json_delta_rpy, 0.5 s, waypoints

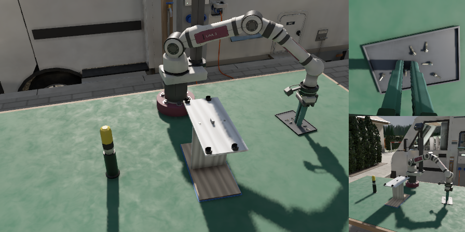R 268 446 16, 0 0 -100, -98 19 0, 11. Camera 1079 -308 745, -78 22 -58, 27 96 0

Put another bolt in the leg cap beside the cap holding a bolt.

{"arm": {"position": {"x": 1.9, "y": -0.5, "z": 4.0}, "rotation": {"roll": 0.0, "pitch": 0.0, "yaw": -0.5}, "grip": 0.00}}
